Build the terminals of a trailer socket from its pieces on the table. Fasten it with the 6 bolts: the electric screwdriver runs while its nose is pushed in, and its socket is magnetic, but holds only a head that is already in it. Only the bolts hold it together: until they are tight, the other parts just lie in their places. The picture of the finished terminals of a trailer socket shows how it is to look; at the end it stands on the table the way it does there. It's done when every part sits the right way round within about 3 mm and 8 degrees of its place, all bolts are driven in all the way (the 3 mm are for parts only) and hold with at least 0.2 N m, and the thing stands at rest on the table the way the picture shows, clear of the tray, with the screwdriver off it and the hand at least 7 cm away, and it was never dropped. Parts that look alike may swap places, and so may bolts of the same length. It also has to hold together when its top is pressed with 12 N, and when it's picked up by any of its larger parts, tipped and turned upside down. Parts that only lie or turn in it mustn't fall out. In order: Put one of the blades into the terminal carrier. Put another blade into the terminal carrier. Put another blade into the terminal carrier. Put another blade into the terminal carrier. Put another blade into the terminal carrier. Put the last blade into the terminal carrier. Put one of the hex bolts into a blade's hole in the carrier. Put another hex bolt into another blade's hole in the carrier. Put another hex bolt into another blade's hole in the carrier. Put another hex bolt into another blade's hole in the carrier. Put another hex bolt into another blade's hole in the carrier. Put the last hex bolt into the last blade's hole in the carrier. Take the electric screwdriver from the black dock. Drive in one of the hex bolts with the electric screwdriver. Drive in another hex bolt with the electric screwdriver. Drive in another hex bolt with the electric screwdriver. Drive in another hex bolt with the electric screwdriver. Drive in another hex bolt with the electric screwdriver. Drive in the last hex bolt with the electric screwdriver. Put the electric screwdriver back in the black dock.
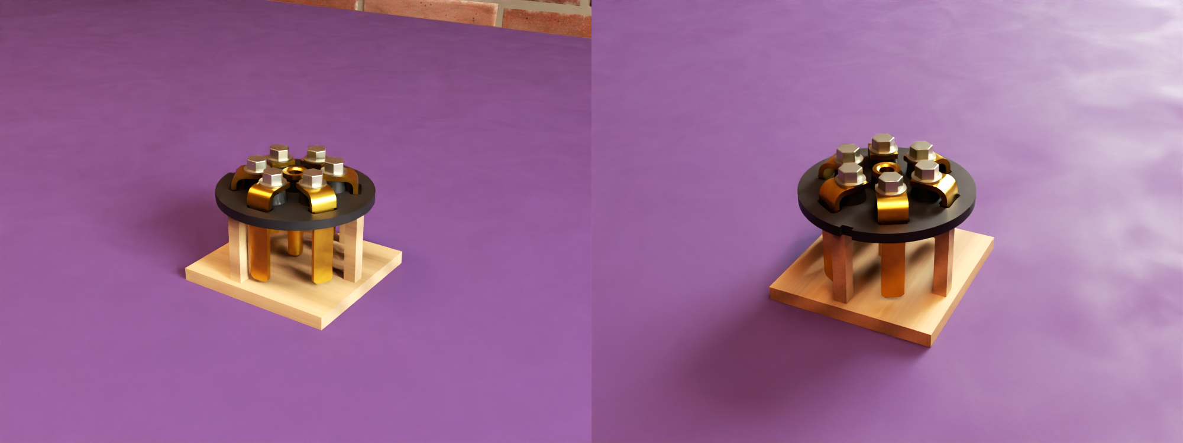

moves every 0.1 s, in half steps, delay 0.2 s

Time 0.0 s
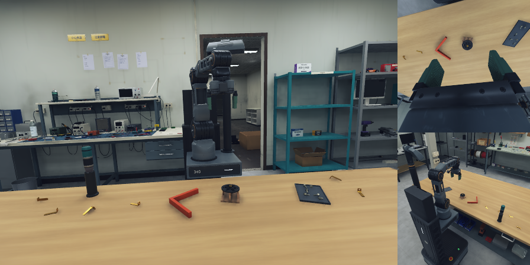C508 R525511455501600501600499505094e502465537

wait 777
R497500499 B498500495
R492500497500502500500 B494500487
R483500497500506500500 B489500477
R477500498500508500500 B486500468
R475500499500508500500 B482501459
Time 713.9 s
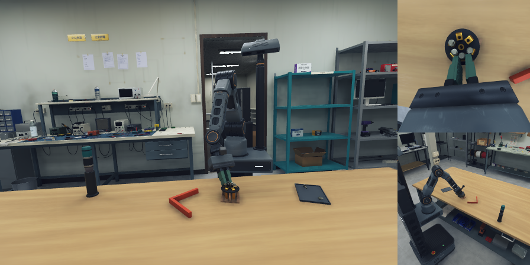C508 R525585432518581443404501471011e537476506

hold
hold
hold
hold
hold
R500500500500500500505
R500500500500500500504
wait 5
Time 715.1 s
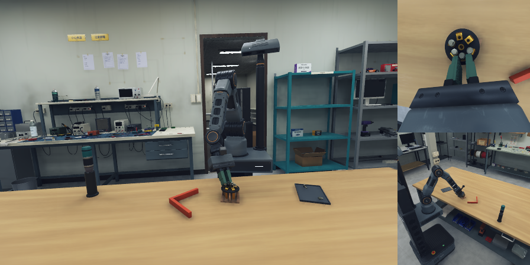C508 R525585432518581443404501471015e537476506

hold
hold
hold
hold
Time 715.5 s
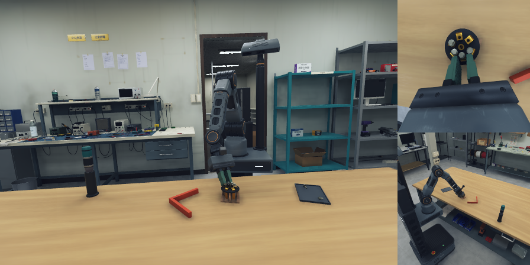C508 R525585432518581443404501471015e537476506

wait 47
R499496503
R498486510
R500476518499496503500
R505466524499490507500
R513462527501484511505
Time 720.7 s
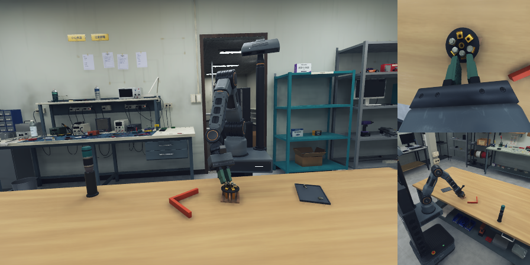C508 R525583433518581443404501471015e538476507

R519460526501476515500
R525464524500472518500
R526466521498472519500
R526468521498472519500
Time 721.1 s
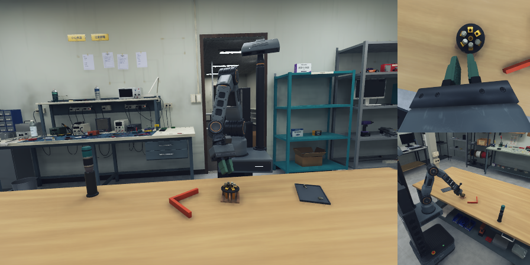C508 R528574439518582446410492458020e542471516

R525470519500470518500
R525470519500470518500
R527468518500472518500
R527468518499474516500
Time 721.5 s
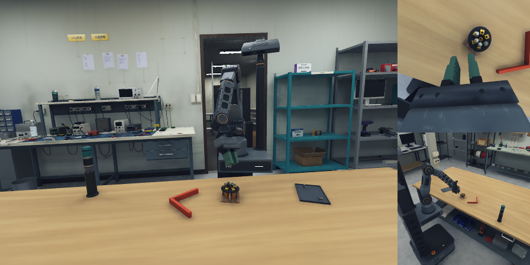C508 R533568443518584448423479439020e547467525

R524470517499476516500
R522472518500480513500
R523474516498484510500
R519478513499488507500
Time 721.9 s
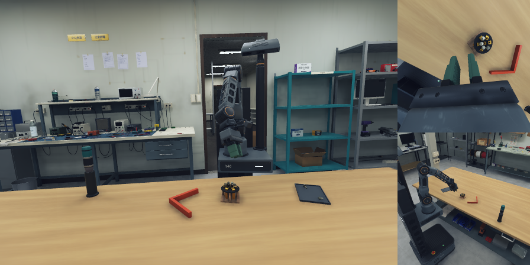C508 R539561448516585451439469427020e551465534

R514482511
R511488508
R506492504
R504496503
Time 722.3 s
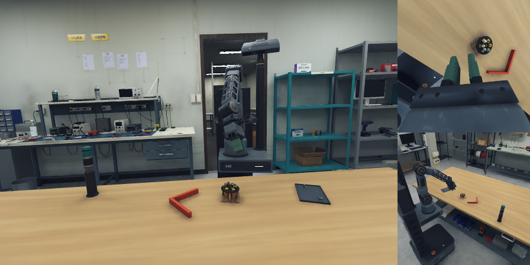C508 R542556451516586451446466423020e554465541

hold
R500500500
hold
hold
hold
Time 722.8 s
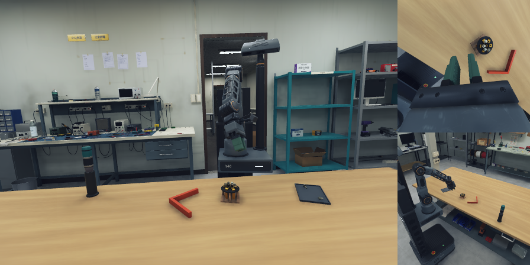C508 R543556451516586451446467423020e554465542

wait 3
B499500497
R494500501 B496500490
R484500503500504500500 B492500480
R474500506500508500500 B488500470
R469500506500508500500 B484501460
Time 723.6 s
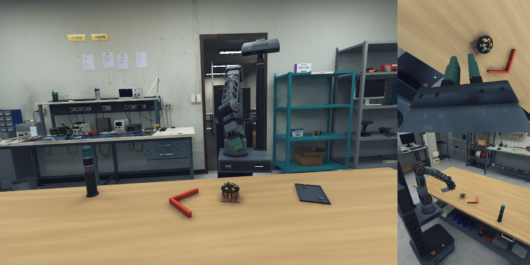C508 R542556452516586451445467423020e554465543

R469498508500508500500 B481501452
R471498509500508500500 B477501446
R476500509500506500500 B475501440
R478500510500506500500 B473502433
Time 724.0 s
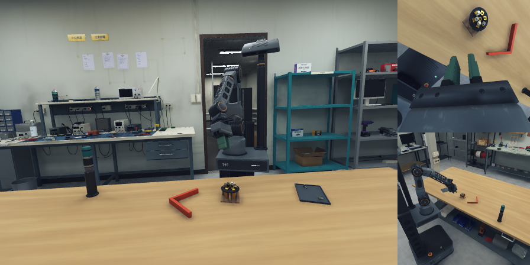C508 R525556462507586449433467434020e554465550

R478500509500506500500 B470502427
R481500511501506502500 B468502424
R486500511501506502500 B467502422
R490500507 B467503419
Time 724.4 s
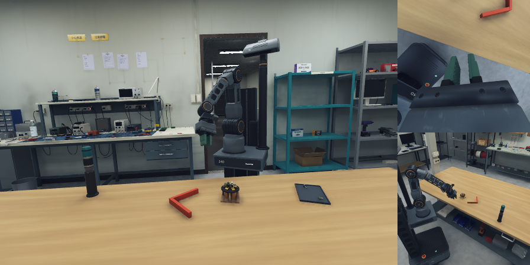C508 R504556484495586449419467452020e554465561

R492500506500502500500 B466503418
B466503419
R500500500 B467503422
R503500496 B469502424
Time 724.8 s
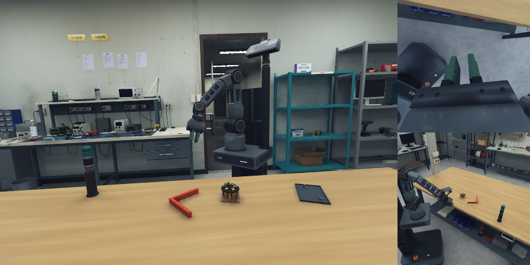C508 R490556516481586453409467476020e559465576

R505500493500498500500 B470502428
R506500490 B471502432
R506498488500498500500 B473502436
R506500486500496500500 B476502443
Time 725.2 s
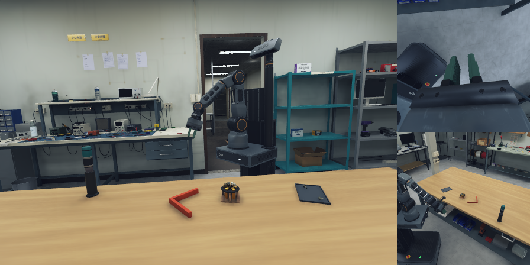C508 R486556545471586458406467497020e566465588

R508500480500494500500 B480501451
R508500476500494500500 B483501459
R509500473500492500500 B486501467
R509500473500492500500 B490501476
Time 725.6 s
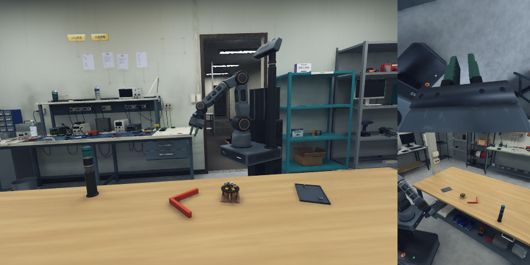C508 R488556565465586463406467511020e574465596

R510500471500492500500 B494501486
R510500471500492500500 B499501494
R509500473500492500500 B507501498
R506500480500494500500 B517501499
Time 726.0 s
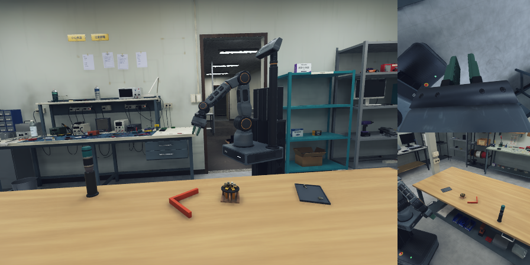C508 R492556568464586464407467513020e578465599

R503502488 B529501497
B539500495
R496502502 B548500494
B556500496
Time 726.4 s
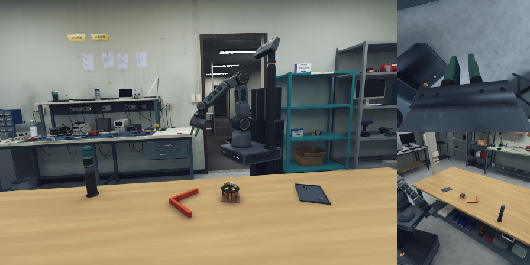C508 R488556561466586462406466508020e572465597

B562500497
B565500497
B566500497
B566499497
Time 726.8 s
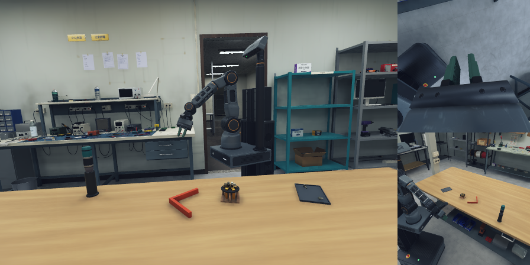C508 R466556553466586462406466509020e551465588

B563499497
B558499498
R504498498 B550499500
B542499500
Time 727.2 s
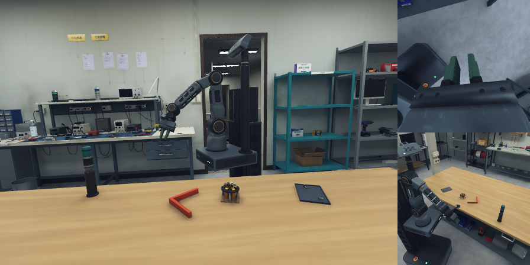C508 R439556542466586462406467509020e524465577

R501500497500498500500 B532500501
B521500502
R504498498 B509500501
B503500504
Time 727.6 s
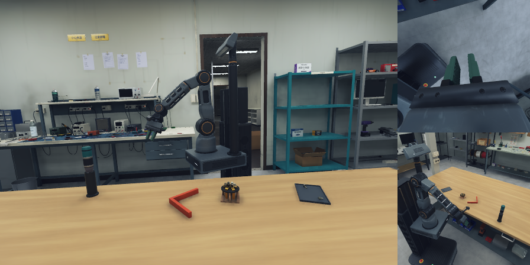C508 R422556535466586462406467509020e507465570

R505498493498498501500 B502500513
R505502482500496500500 B505500523
R510502475500492500500 B508500532
R512500474500492500500 B511500540
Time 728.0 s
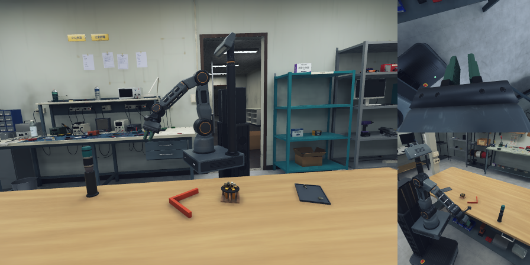C508 R420555532466586461406466507020e505465569

R512500474500492500500 B513500548
R513500476500492500500 B515500555
R514500478500492500500 B517501562
R514500482500494500500 B519501567
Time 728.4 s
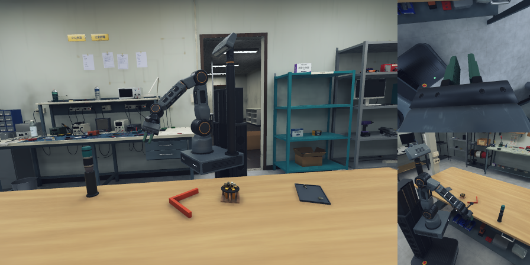C508 R425556514473586456406466491020e501465566

R515500484500494500500 B521501572
R512500488 B522501575
R511500490499496498500 B522501579
R511500490500496500500 B523501582
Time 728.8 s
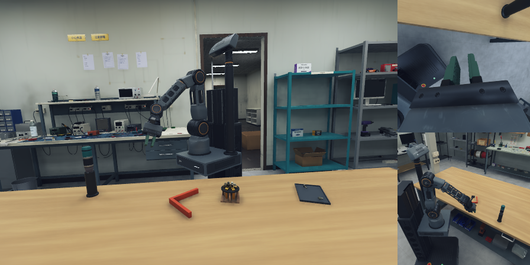C508 R435556490485586451411466468020e496465558

R510498493500496500500 B524502584
R506500495 B523502583
R502500499 B523502581
R498500501 B522502578
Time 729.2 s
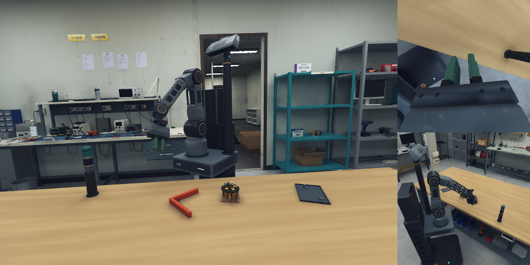C508 R452556466499586449423467446020e492465549

R494500501500502500500 B522501575
R493498503 B521501571
R488500503500504500500 B519501567
R487500504500504500500 B517501562
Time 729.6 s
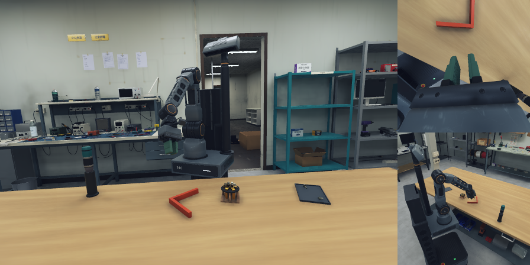C508 R471556448511586450438467429020e491465538

R484500503500504500500 B515501554
R481500502500506500500 B513501546
R477500502500508500500 B511501537
R472500502500508500500 B509501529
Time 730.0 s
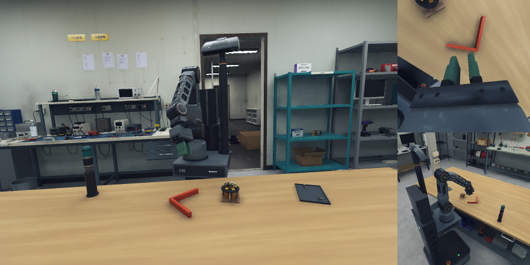C508 R486556438519586453450467420020e492465530

R471500500500508500500 B506500519
R470498503500508500500 B503500511
R470498503500508500500
R475500503500506500500
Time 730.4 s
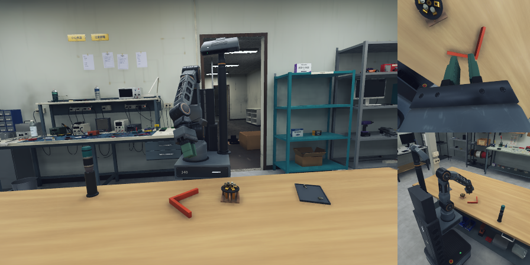C508 R490556434520586453453467418020e492465526

R483500502500504500500
R489500501
R494500501500502500500
hold
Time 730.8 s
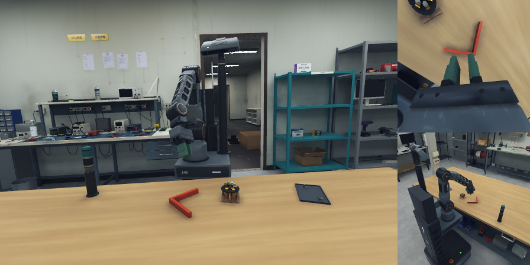C508 R485556434519586453450467420020e492465526

hold
hold
hold
hold
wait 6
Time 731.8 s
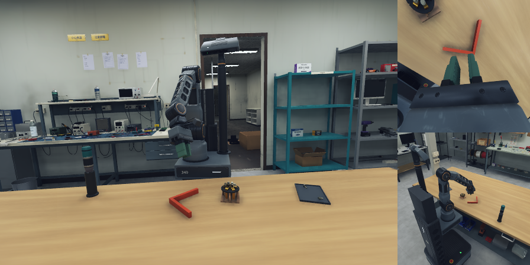C508 R484556434518586452449467421020e492465526

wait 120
R511502499
R524504499
R543508502500494504500
R558512501498488510500
R573514500495480513500
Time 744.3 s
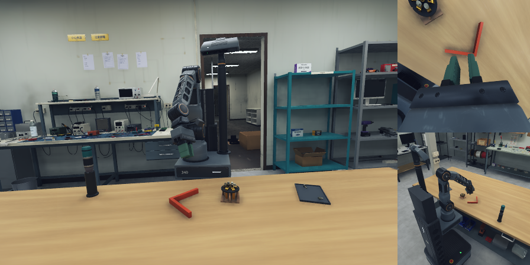C508 R488556434518586452449467420020e492465526

R584516500495474518500
R587516500494472520500
R580514501494470520500
R574512502494470520500
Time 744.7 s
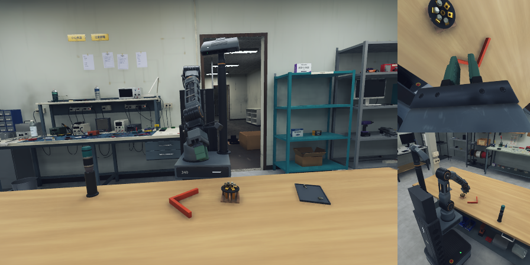C508 R504560435515587453467459415020e493465526

R571512499494470520500
R569512500494470520500
R564512500494470520500
R562510499494470520500
